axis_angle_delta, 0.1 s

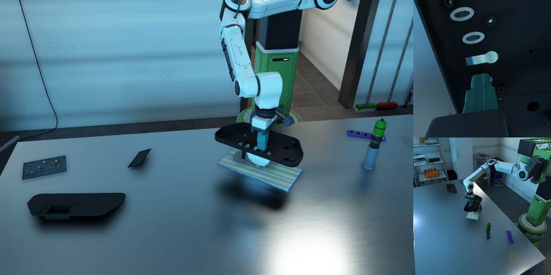R 741 -303 133, -1 0 -100, -75 66 0, 0. Base. Camera 1737 -635 844, -83 12 -55, 14 99 0

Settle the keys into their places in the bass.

position: 0.0 0.0 -0.7; rotation: -0.37 -0.92 0.11 0.1
base: 0.0 0.0 0.0
